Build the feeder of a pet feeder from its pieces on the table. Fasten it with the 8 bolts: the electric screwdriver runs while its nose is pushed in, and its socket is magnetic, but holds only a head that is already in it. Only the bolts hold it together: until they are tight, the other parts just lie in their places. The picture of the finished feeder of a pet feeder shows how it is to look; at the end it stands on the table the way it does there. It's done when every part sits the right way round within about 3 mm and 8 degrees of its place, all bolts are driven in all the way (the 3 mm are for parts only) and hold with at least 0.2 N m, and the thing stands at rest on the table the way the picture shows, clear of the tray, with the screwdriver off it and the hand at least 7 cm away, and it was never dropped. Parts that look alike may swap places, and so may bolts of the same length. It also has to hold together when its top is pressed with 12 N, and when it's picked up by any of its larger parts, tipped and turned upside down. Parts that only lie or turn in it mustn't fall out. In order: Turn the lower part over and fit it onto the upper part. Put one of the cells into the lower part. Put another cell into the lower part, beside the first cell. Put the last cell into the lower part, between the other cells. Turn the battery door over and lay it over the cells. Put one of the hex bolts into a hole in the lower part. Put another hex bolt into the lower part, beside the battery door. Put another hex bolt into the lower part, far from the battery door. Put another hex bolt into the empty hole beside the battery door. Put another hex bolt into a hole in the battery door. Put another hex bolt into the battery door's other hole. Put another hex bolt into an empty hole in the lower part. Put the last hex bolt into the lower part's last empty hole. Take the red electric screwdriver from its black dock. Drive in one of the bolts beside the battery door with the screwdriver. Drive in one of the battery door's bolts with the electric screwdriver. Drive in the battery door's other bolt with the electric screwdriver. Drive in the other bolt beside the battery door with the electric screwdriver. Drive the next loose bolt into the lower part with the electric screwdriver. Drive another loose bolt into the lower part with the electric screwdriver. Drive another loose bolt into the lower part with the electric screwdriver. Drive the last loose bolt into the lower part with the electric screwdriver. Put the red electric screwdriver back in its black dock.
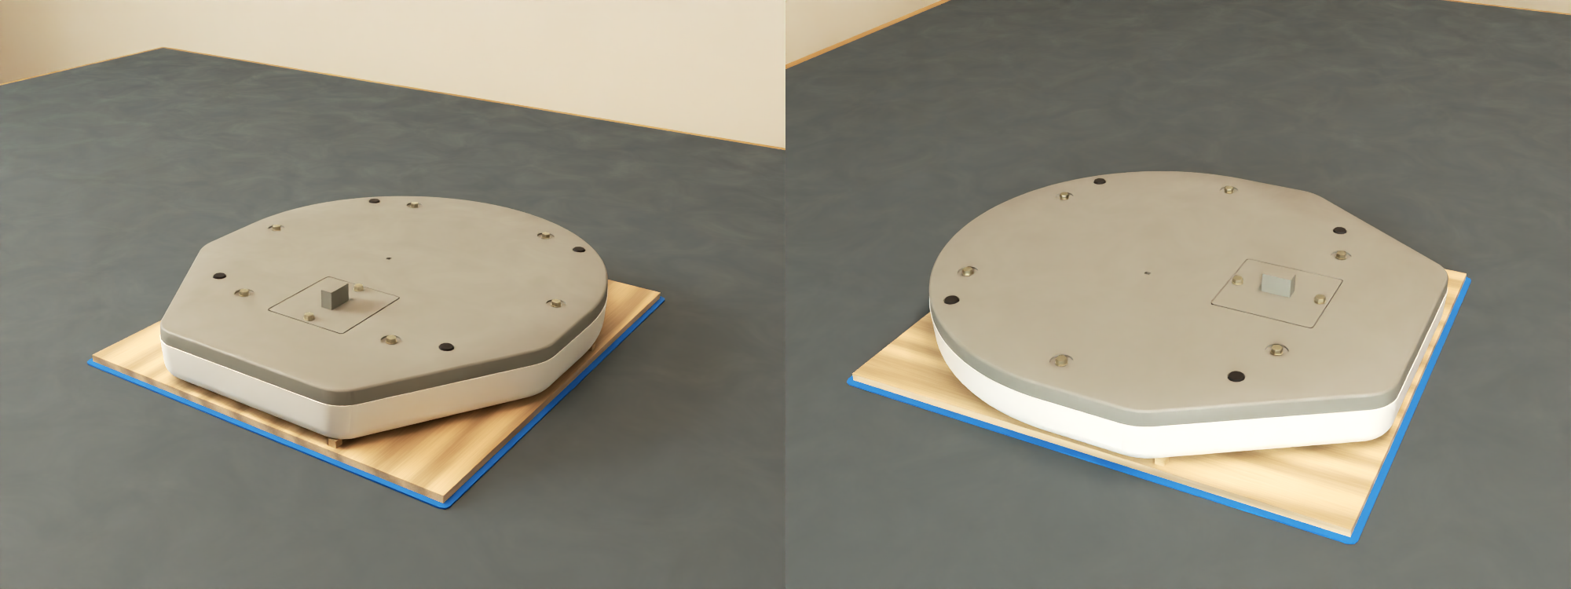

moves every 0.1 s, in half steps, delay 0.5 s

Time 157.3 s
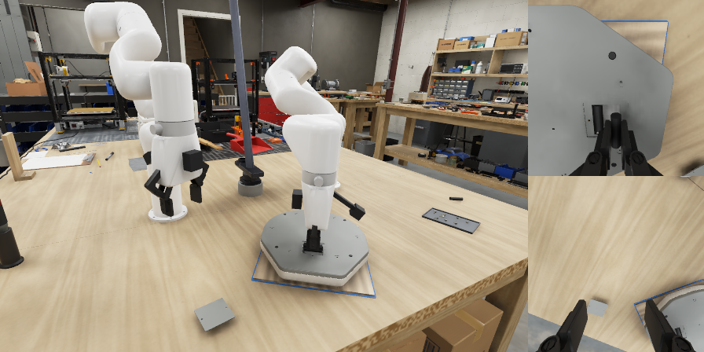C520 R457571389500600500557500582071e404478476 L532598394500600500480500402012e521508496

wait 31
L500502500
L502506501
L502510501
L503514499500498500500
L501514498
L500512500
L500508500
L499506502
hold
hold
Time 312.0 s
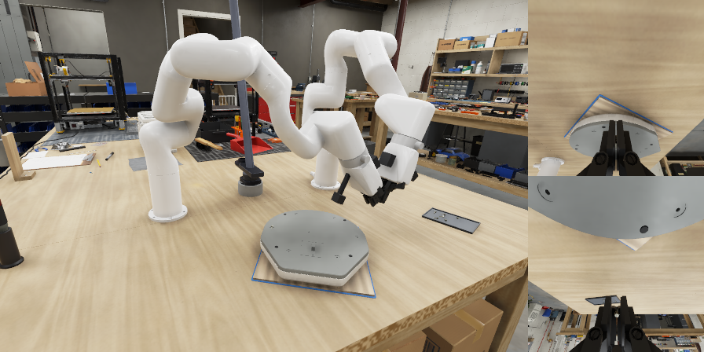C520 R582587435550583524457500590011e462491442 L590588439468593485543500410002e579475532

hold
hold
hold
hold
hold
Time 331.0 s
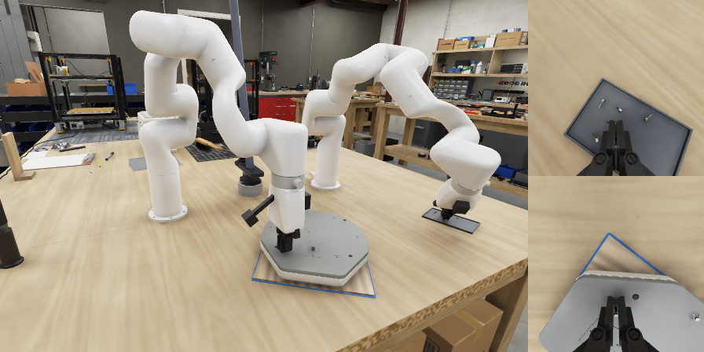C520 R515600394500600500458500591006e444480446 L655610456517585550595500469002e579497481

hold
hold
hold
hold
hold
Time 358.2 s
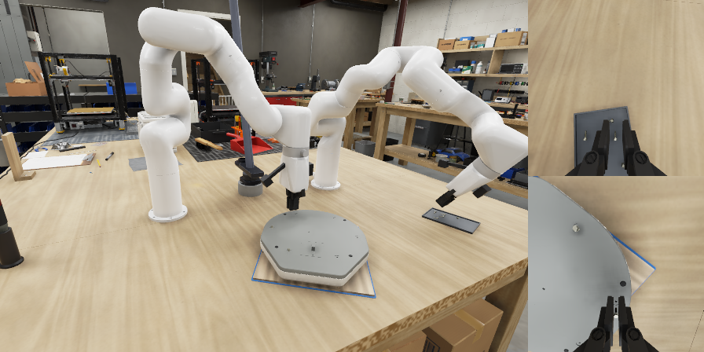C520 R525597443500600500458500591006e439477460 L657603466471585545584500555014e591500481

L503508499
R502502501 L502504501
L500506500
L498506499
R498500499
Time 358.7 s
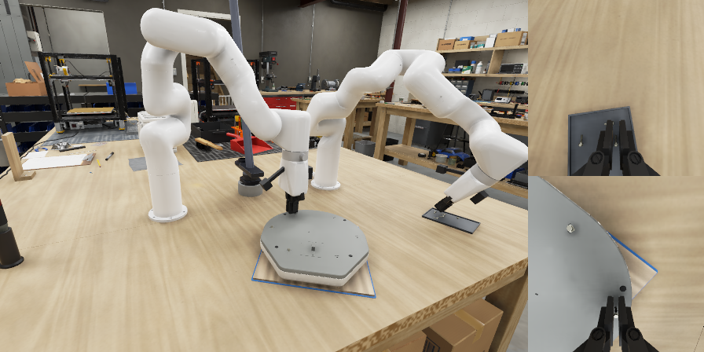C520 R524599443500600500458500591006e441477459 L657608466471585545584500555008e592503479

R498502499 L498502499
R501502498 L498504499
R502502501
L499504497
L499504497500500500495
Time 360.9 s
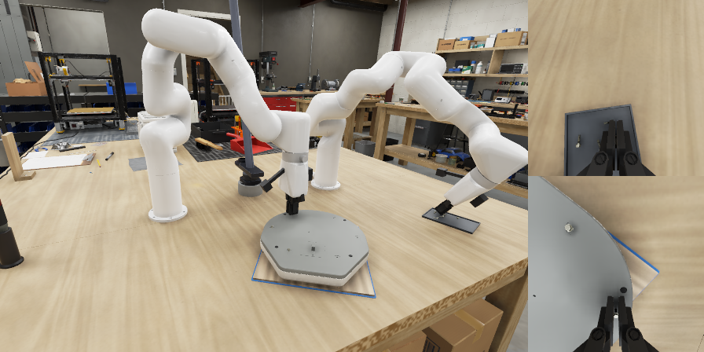C520 R525600444500600500458500591006e441477459 L657610466471585544584500555002e593504479

hold
hold
hold
hold
hold
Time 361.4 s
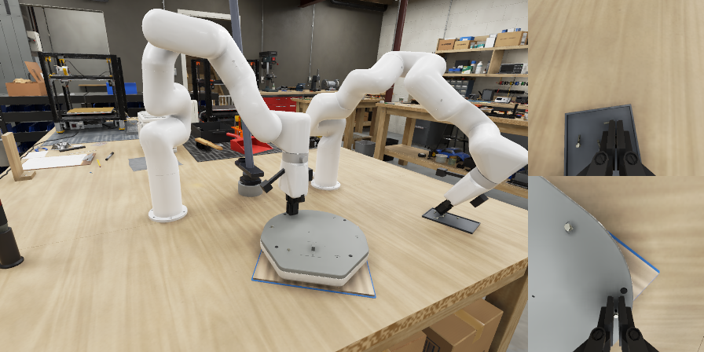C520 R525601443500600500458500591006e442477459 L657610466471585544584500555002e593504479

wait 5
L499498502
L498488504
R500502500 L493472501497504501500
R500502500500500500505 L489460494495508502500
L478458491492516503500
L467460490489524503500
L457464482485530503500
L451468481484532505500
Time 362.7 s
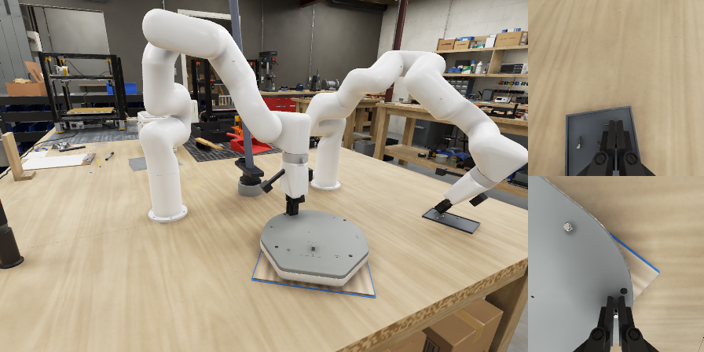C520 R525601443500600500458500591006e442477459 L657609466471585544584500555002e592503479

R500490500 L449478480484534505500
R501480498 L449486480484534505500
R515468497503500495500 L450492478481534506500
R531462493505500491500 L452496479481532506500
R556460489506500485500 L453498482482532504500
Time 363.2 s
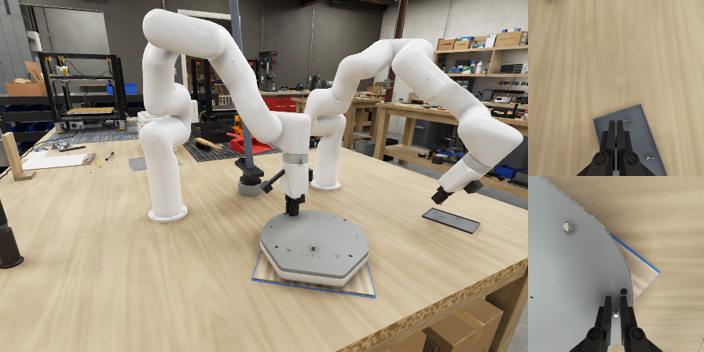C520 R525601444500600500458500591011e442477459 L649599463477589540593507537002e586493487

R575462483509500478500 L449500480482534504500
R585468479513500475500 L452498479482534504500
R594470477513500471500 L452500479484532505500
R594472480513500471500 L454498480484532505500
R594470480513500471500 L453496482483532507500
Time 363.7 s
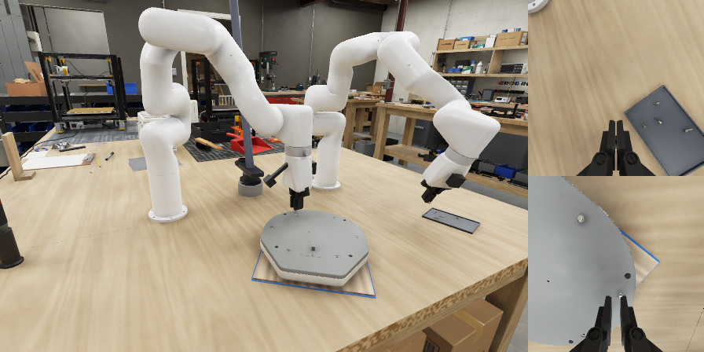C520 R529594443505600502457500590011e440477459 L636596458483593532599515506002e580484499

R593468479513500471500 L454492480481532506500
R592470476513500471500 L453490478482534504500
R584474478512502473500 L452488479482534504500
R571482485510502476500 L451486481481532506500
R551492493508500484500 L451488481481532506500
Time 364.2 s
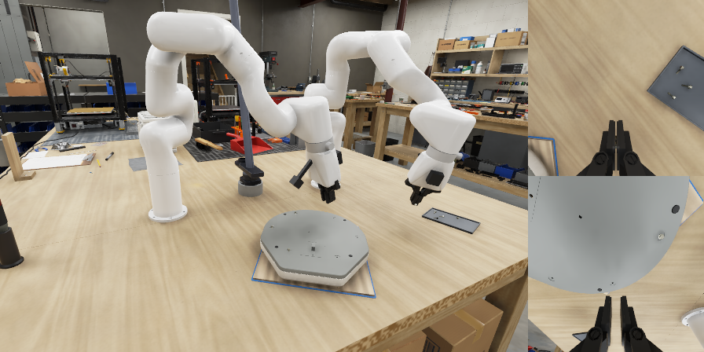C520 R552586437528595513457500590011e446479455 L623595453488597521595518473002e577479510

R531498493505500491500 L452488479484532505500
R515502501 L452486479484532505500
R509508505 L450486478481534506500
R507508504 L452488479481534506500
R505508503 L452488484484532505500
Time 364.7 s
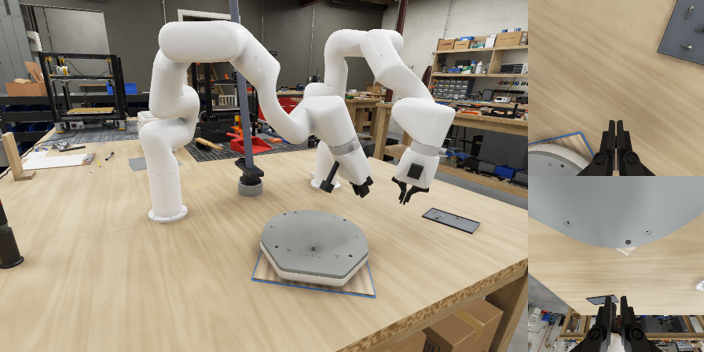C520 R574580433548585523458500591011e455484449 L611592447488599508581515443002e577476521

R505510503 L452486484484530505500
R506508501 L455490483484528505500
R505508503 L469492486488522505500
R503506504 L478496491492514503500
R501506503 L488498496496506500500
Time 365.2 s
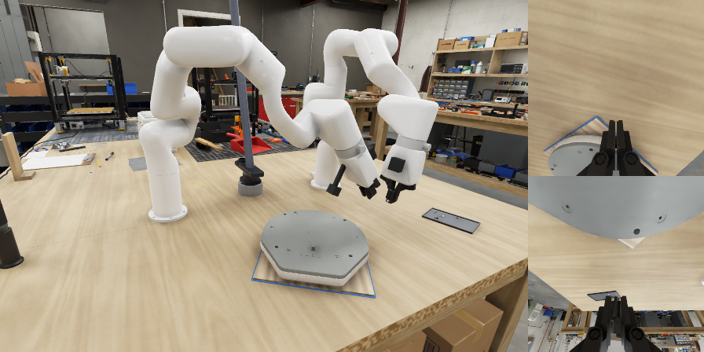C520 R577581433550583524458499591011e458486447 L598589442484599497560507420002e577475528

R501504503
hold
hold
hold
hold
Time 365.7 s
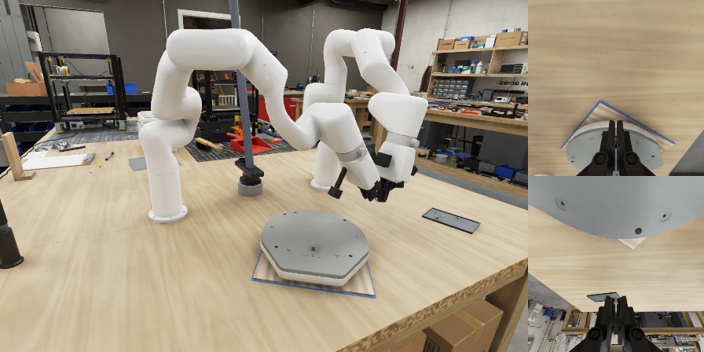C520 R579582433550583524458500591011e460487446 L590587439480597490543500410002e578475532

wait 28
R502504501
R505508503
R507510504
R508508502
R506508501
R505512503
R504510505
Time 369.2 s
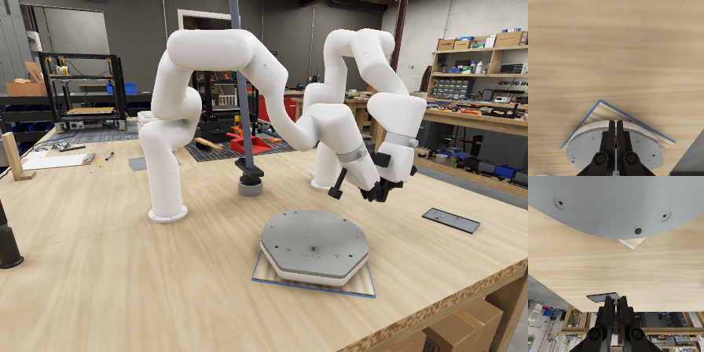C520 R579583434550583524458500591011e460488446 L589587439480598490543500410002e578475532

R504508505
R504508505
R504508502
R504508502
R504508502
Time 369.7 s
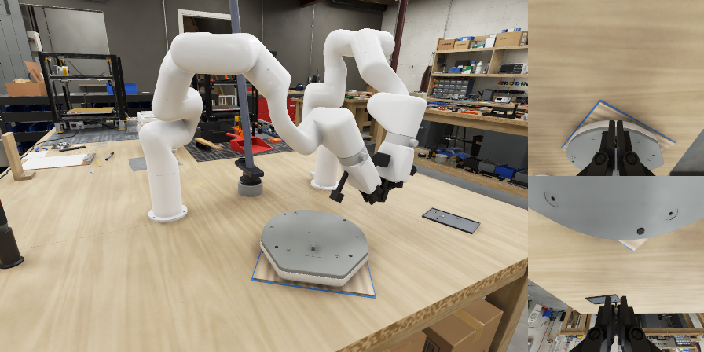C520 R580586434550583524458500591011e462489445 L589587439480598490543500410002e578475532

R500500500 L500500500
R498496499 L498498499
hold
hold
hold
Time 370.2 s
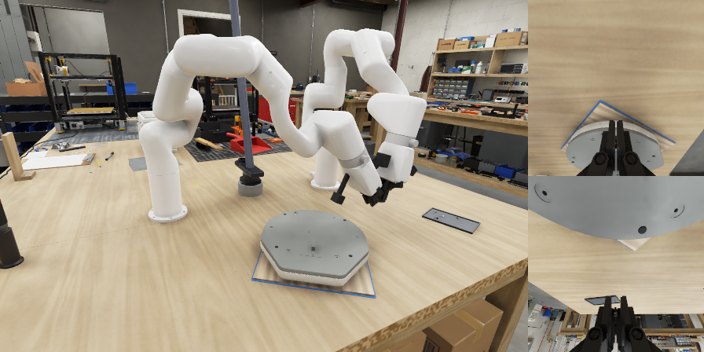C520 R581588435550583524458500591011e463490445 L590587439480598490543500410002e578475532

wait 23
R500500500500500500495
hold
hold
hold
hold
hold
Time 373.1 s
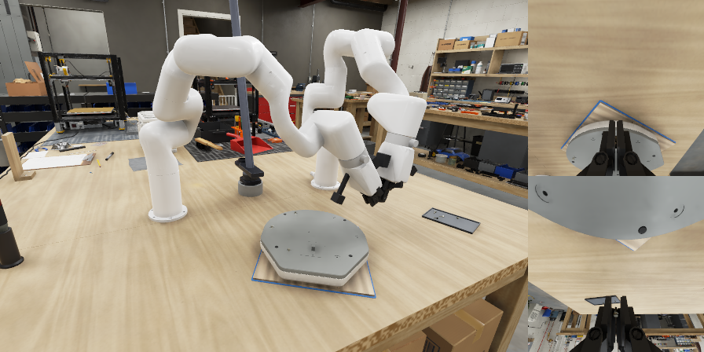C520 R581587435550583524458500591011e463490445 L589587439480598490543500410002e578475532

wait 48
L500500500500500500514
L500500500500500500503
hold
hold
hold
hold
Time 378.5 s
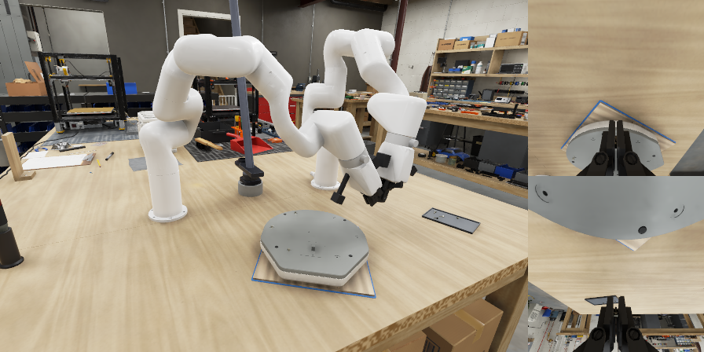C520 R581587435550583524458500591006e463490445 L589587439480598490543500410002e578475532

hold
L502500501
R498500499 L504500500
R492496494 L517500507501498498500
R487492486499500502500 L531504514501496498500
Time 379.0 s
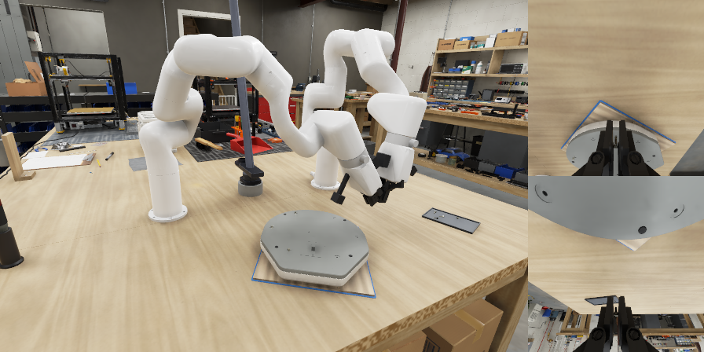C520 R581587435550583524458500591006e463490445 L589587439480598490543500410008e578475532

R475492471496500507500 L551510522502494496500
R461498457493500514500 L570518530505492496500
R450508440490500519500 L583522535505490494500
R444518434491500522500 L587522537506488492500
R442520426490500524500 L591524537506486489500
R442516425489500526500 L590522536505488491500
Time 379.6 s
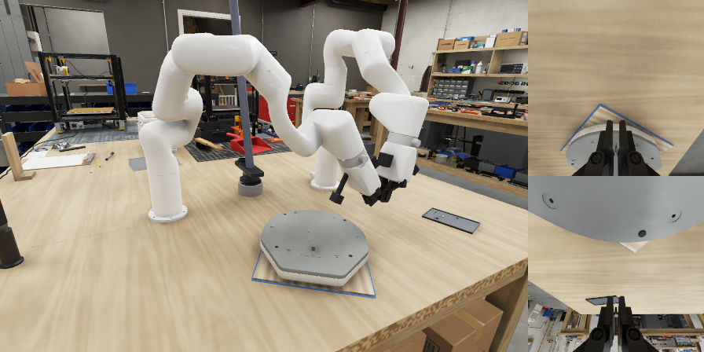C520 R580587434550583524458500591006e462489445 L593588440481598490544499410008e578475533

R444516426488500527500 L590520538505488491500
R443518427488500527500 L590514538505486491500
R442520426489500526500 L593516542507486490500
R444518426489500526500 L593520542507486490500
R449518430490500524500 L582526537505488491500
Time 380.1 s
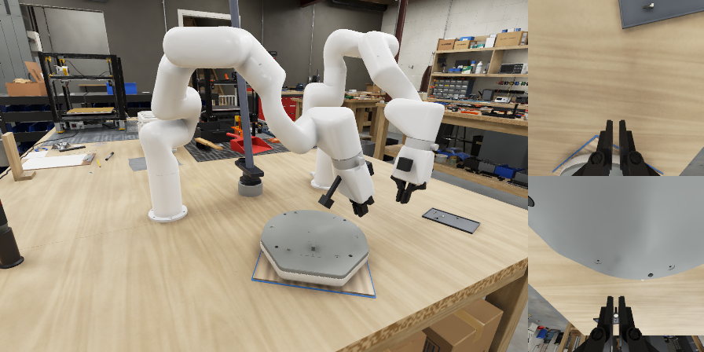C520 R567589418535592516458500591006e459487445 L614593449488599493552501415008e578475530

R452516441491500522500 L575534533504490493500
R463510454492500516500 L556530523503494495500
R477506470494500511500 L536520517503494495500
R489506487 L519508508
hold
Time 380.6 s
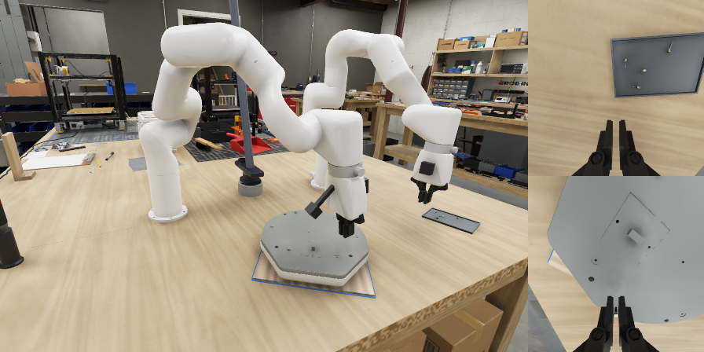C520 R552594399513599506458500591006e461489443 L637598459496600497562501421008e580476522

hold
R500500500499500502500
hold
hold
hold
